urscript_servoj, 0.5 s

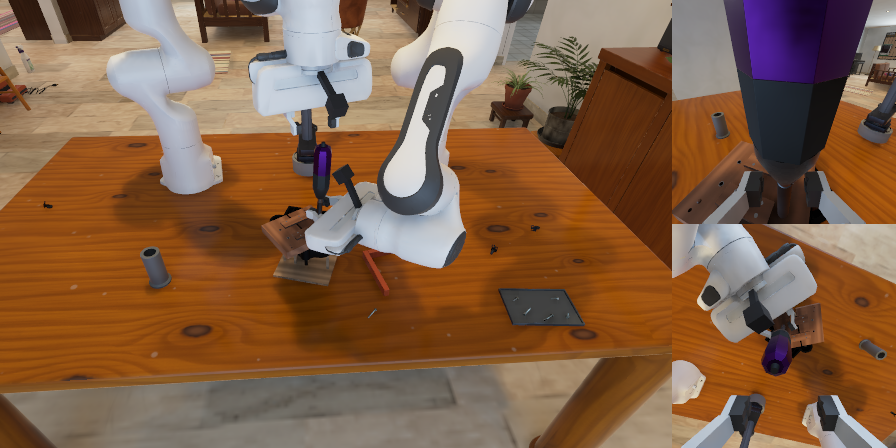R joints 21 0 21 113 0 67 22, 472 15 372, 1 1 -100, 34 -94 0, 56. L joints 5 33 13 113 64 92 36, 477 22 194, -62 -78 -11, -79 62 3, 34. Camera 1118 3 669, -78 6 -63, 7 100 1
servoj([0.3663, -0.0071, 0.3715, 1.9737, 0.0036, 1.1609, 0.3889]) # right
rq_move(78) # right
servoj([0.0957, 0.5708, 0.2230, 1.9770, 1.1243, 1.6041, 0.6310]) # left
rq_move(147) # left

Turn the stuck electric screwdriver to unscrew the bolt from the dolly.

servoj([0.0949, 0.5716, 0.2224, 1.9758, 1.1234, 1.6051, 0.6312]) # left
rq_move(255) # left
